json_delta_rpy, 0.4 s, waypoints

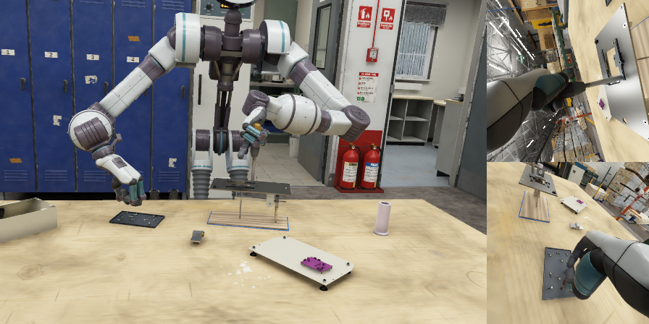R 630 -387 49, -9 8 -99, 70 71 -1, 0, tips 24 46 133, 27 71 135, 8 54 93. L 673 44 257, 77 48 -42, -55 83 -6, 0, tips 84 -118 98, 31 -42 89, 7 -45 69. Base. Camera 1966 -312 532, -95 20 -24, 19 98 6

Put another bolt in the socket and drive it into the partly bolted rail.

{"right": {"position": {"x": 0.1, "y": 0.0, "z": -0.2}, "thumb": {"thumb_x": 0.0, "thumb_y": -0.2, "thumb_z": 0.0}, "index": {"index_x": -0.1, "index_y": 0.0, "index_z": -0.1}, "middle": {"middle_x": -0.1, "middle_y": 0.0, "middle_z": 0.1}}, "left": {"position": {"x": 1.0, "y": 0.5, "z": -1.7}, "rotation": {"roll": 0.2, "pitch": -0.5, "yaw": 0.1}, "thumb": {"thumb_x": -0.9, "thumb_y": -0.1, "thumb_z": 0.5}, "index": {"index_x": 0.4, "index_y": -1.6, "index_z": -5.1}, "middle": {"middle_x": 0.0, "middle_y": -3.5, "middle_z": -0.7}}, "base": {"forward": 0.1, "left": 0.0, "turn_left": 0.0}}
